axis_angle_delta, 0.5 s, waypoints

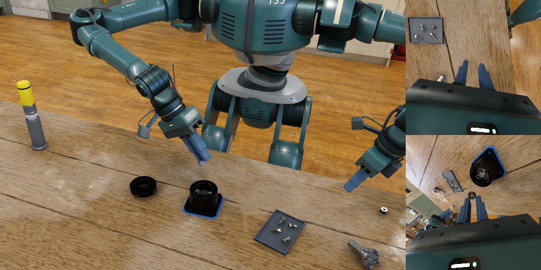R 446 -11 131, 0 59 -81, -34 -76 -55, 13. L 353 335 83, 0 -38 -92, -91 39 -16, 24. Base. Camera 1140 262 676, -78 -31 -55, -37 93 1

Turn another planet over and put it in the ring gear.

right position: 1.3 0.7 -2.0; rotation: -0.81 -0.26 0.52 22.5; gripper: 0.7
left position: -1.7 8.7 -3.3; rotation: 1.00 0.02 0.07 19.9
base: 0.0 -0.1 0.0
